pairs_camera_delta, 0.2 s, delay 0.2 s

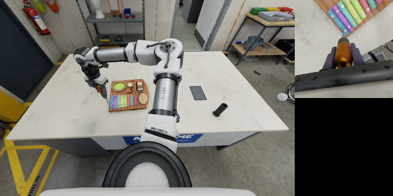R -270 -41 648, 0 61 79, 94 27 -21, 34. Base. Head 0 52. Camera 683, 0 -62 -79

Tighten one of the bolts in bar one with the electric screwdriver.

position x=+11 y=-5 z=-3 grip=-34 | base forward=+0 left=+0 turn_left=+0.0 | head pan=-0.1 tilt=+0.0
